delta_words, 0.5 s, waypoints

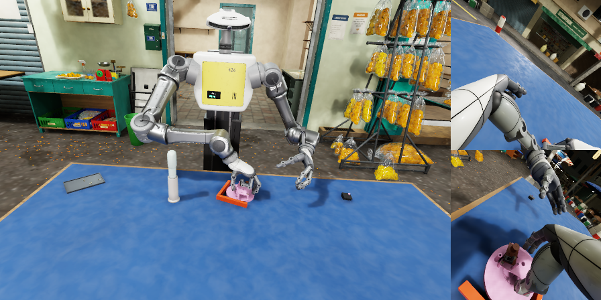R 106 591 873, 0 100 0, 98 1 -18, 67, tips 12 9 134, 26 92 135, 7 92 136, -11 43 72. L 275 495 849, -84 37 -39, -47 -17 86, 104, tips 9 10 133, 24 -111 135, 7 -112 135, -11 -114 131. Base. Camera 628, 2 43 90, 100 -5 0

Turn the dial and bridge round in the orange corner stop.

R left 1 close 16t502510500i500491500m500491500r500500500 L close 1t500500501i500498500m500500500 B500500500
